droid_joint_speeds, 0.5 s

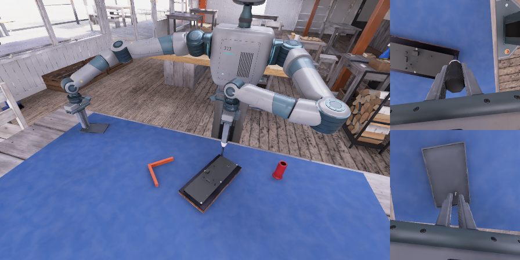R joints 52 78 -79 52 -80 65 -116, 423 -832 30, 0 0 -100, 100 -4 0, 14. L joints 77 20 -90 128 -102 93 14, 408 22 156, 0 0 -100, -100 6 0, 32. Torso joints 737. Base. Camera 1121 57 726, -77 -20 -61, -29 96 4

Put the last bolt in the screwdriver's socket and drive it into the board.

[0.00, 0.01, 0.00, 0.01, 0.00, 0.00, 0.00, 0.89, 0.03, 0.00, 0.04, 0.01, 0.05, 0.03, 0.11, 0.83, 0.000, 0.000, 0.000, 0.000]
